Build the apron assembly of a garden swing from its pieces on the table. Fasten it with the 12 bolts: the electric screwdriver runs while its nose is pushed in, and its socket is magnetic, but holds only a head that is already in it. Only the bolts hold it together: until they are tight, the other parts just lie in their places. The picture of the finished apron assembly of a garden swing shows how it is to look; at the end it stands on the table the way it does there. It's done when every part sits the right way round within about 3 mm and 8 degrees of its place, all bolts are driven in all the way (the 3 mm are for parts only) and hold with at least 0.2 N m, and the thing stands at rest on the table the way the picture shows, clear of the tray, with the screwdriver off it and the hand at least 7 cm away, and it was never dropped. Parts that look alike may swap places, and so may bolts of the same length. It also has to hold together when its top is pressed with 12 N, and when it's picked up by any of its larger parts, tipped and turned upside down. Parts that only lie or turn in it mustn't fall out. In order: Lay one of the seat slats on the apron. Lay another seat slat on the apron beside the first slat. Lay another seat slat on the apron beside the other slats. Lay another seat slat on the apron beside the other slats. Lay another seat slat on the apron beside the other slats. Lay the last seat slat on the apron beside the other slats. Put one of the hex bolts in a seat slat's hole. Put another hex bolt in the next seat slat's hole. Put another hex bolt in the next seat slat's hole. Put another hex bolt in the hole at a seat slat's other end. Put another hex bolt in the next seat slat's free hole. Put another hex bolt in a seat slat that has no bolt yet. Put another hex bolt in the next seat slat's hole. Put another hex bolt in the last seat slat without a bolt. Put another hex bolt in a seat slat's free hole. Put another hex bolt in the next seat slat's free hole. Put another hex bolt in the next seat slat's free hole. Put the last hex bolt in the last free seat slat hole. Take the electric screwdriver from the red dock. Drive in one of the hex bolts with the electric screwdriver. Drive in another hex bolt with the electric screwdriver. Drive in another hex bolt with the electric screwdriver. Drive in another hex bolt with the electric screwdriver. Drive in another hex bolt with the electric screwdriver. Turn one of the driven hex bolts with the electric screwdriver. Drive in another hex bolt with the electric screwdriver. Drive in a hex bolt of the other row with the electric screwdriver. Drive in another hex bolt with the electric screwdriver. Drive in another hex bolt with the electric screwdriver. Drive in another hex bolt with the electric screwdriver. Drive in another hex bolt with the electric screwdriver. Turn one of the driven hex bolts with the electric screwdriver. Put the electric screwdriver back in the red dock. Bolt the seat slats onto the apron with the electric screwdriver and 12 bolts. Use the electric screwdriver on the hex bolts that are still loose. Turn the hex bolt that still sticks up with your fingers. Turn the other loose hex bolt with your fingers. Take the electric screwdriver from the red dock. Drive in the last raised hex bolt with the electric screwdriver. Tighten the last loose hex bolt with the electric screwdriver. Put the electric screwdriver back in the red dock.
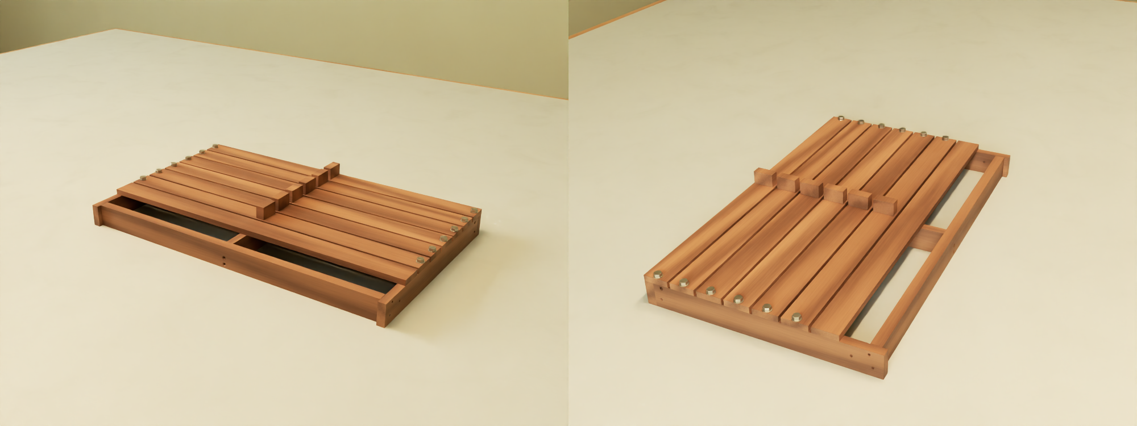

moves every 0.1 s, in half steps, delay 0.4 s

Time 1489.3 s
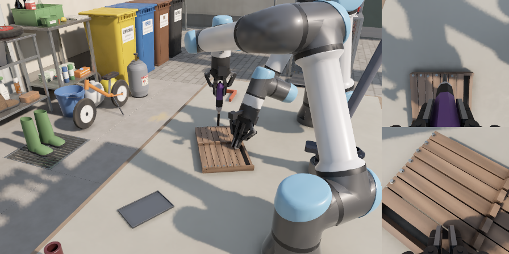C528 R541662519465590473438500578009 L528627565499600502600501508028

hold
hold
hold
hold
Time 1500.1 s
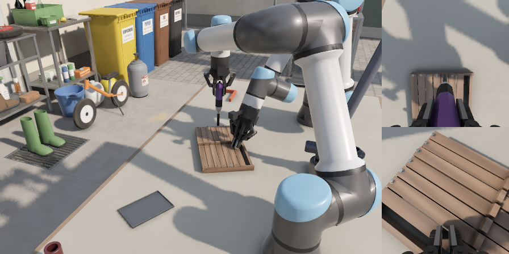C528 R541662519465590473438500578009 L528627565500600502600500508028

hold
hold
hold
hold
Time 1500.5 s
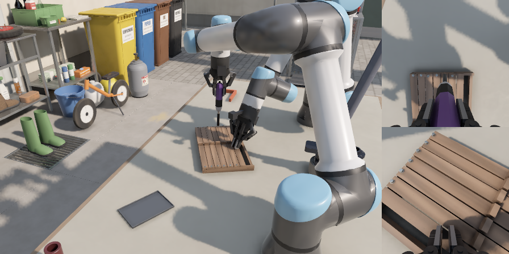C528 R541662519465590473438500578009 L528627565500600502600500508028

hold
hold
hold
hold
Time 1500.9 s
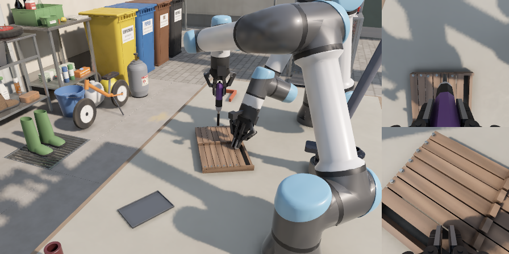C528 R541662519465590473438500578009 L528627565500600502600500508028

hold
hold
hold
hold
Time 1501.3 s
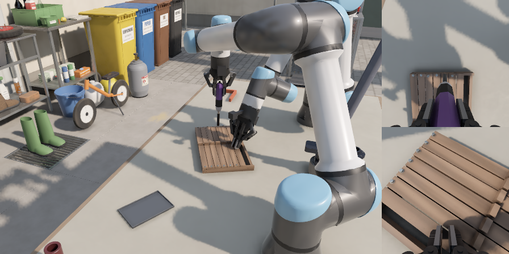C528 R541662519465590473438500578009 L528627565500600502600500508028

L496504500
hold
L496502500
L496502500
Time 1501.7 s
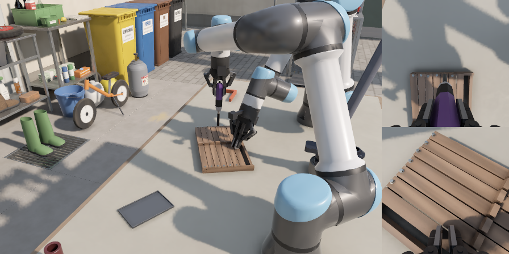C528 R541662519465590473438500578009 L528627565500600502600500508028

hold
hold
hold
hold
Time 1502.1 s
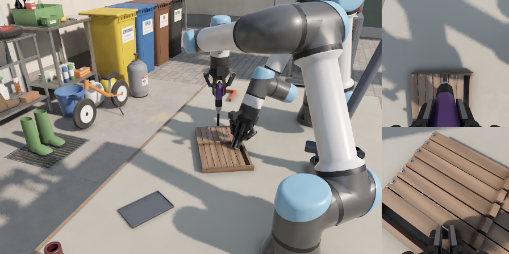C528 R541662519465590473438500578009 L527627565501600502600499508028

hold
hold
hold
hold
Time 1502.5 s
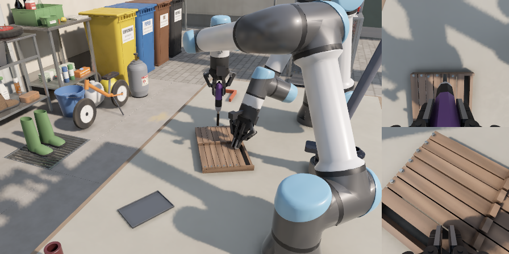C528 R541662519465590473438500578009 L527627565500600502600500508028

hold
hold
hold
hold
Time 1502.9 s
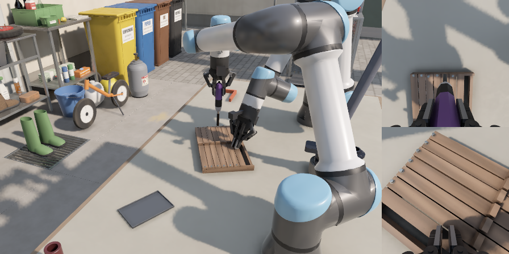C528 R541662519465590473438500578009 L527627565500600502600500508028

hold
hold
hold
hold
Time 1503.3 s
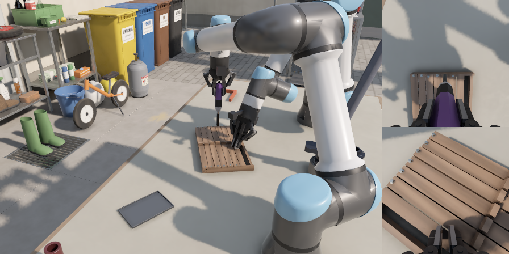C528 R541662519465590473438500578009 L527627565500600502600500508028

hold
hold
hold
hold
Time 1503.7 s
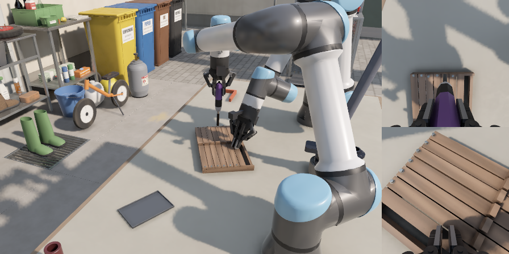C528 R541662519465590473438500578009 L527627565500600502600500508028

hold
hold
hold
hold
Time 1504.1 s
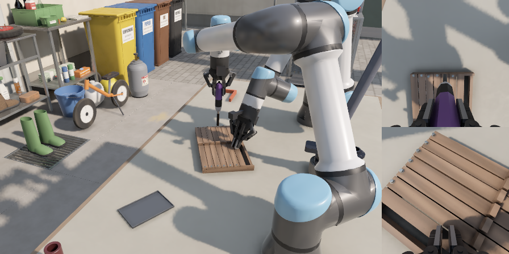C528 R541662519465590473438500578009 L527627565500600502600500508028

hold
hold
hold
hold
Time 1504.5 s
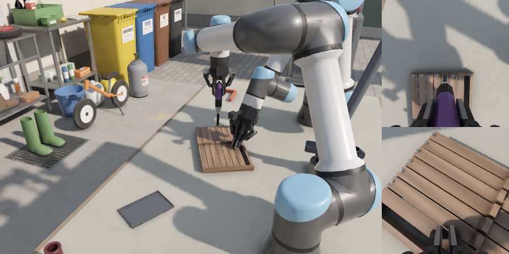C528 R541662519465590473438500578009 L527627565500600502600500508028

hold
hold
hold
hold
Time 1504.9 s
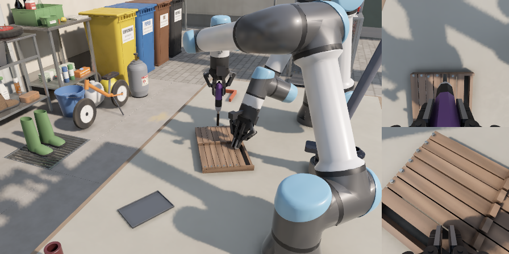C528 R541662519465590473438500578009 L527627565500600502600500508028

hold
hold
hold
hold
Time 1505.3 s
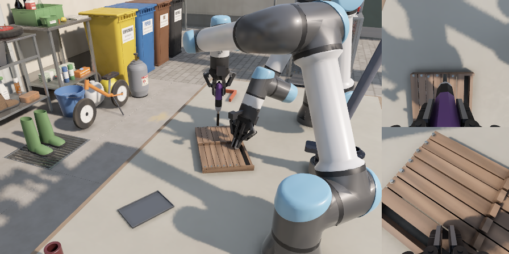C528 R541662519465590473438500578009 L527627565500600502600500508028

hold
hold
hold
hold
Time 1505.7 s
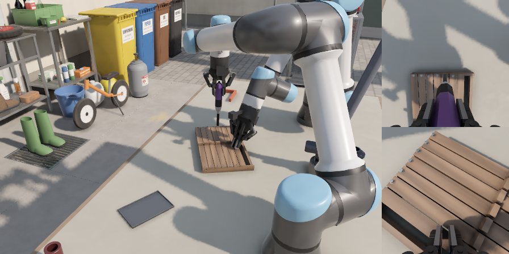C528 R541662519465590473438500578009 L527627565500600502600500508028

hold
hold
hold
hold
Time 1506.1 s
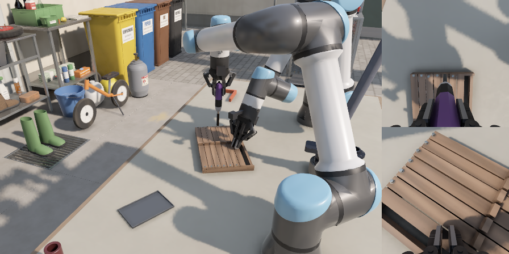C528 R541662519465590473438500578009 L527627565500600502600500508028

hold
hold
hold
hold
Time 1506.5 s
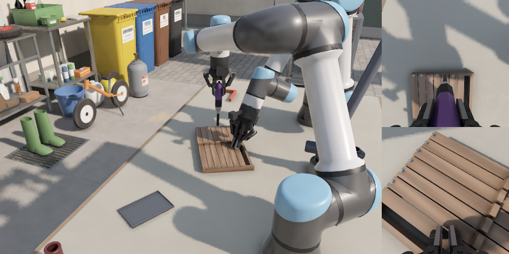C528 R541662519465590473438500578009 L527627565500600502600500508028

hold
hold
hold
hold
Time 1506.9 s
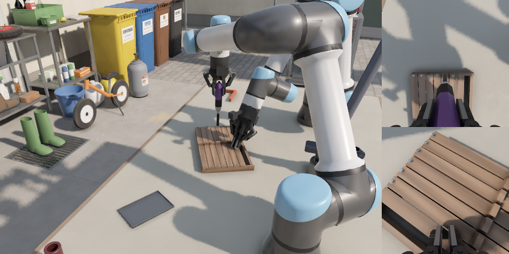C528 R541662519465590473438500578009 L527627565500600502600500508028

hold
hold
hold
hold
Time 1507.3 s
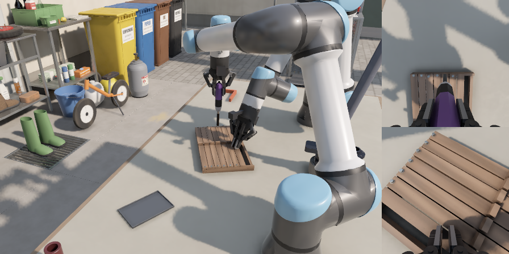C528 R541662519465590473438500578009 L527627565500600502600500508028

hold
hold
hold
hold
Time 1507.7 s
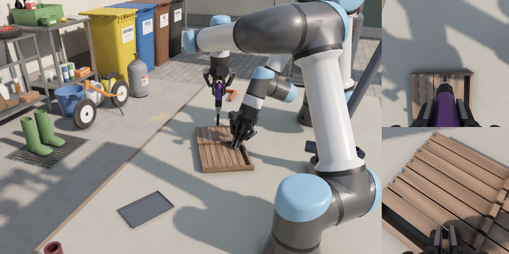C528 R541662519465590473438500578009 L527627565500600502600500508028

hold
hold
hold
hold
